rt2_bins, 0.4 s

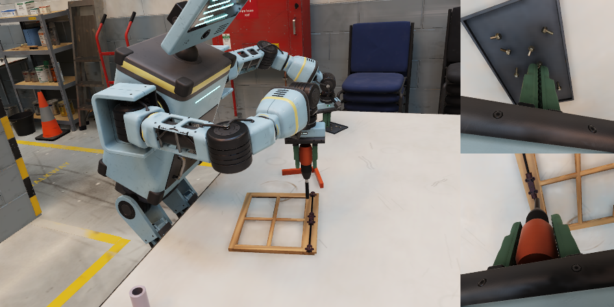R 476 -40 196, 0 0 -100, -98 -21 0, 38. L 370 705 16, -6 9 -99, -85 -53 0, 2. Base. Camera 775 -1096 755, -41 81 -42, 91 41 -11

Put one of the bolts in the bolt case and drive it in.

0 128 128 128 128 128 128 255 127 128 137 128 128 128 248 128 128 128
